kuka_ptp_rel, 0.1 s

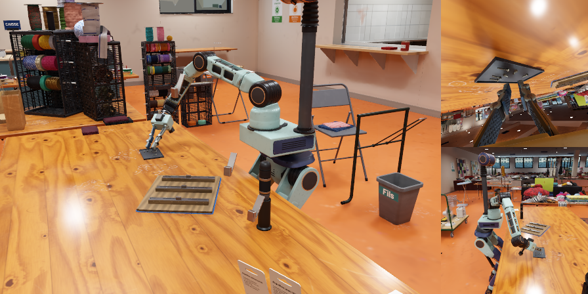R joints 66 66 0 72 52 78 40, 439 -385 42, 58 59 -56, -71 70 0, 20. Torso joints 304. Base. Camera 881 1400 620, -39 -86 -31, -91 42 -2

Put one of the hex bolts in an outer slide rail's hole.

PTP_REL {A1 1.26, A2 -2.34, A3 0.70, A4 5.98, A5 3.26, A6 -3.82, A7 -1.93}
